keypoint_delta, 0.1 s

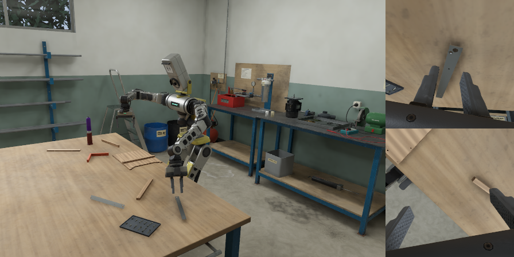R -509 527 2065, 0 100 0, -99 0 -14, 110. L -60 654 1263, 11 87 -48, 98 0 21, 32. Base. Camera 708, 1 25 97, 100 -3 0

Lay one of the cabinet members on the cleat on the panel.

R500500500 L500519500500500500500500500 B500500500
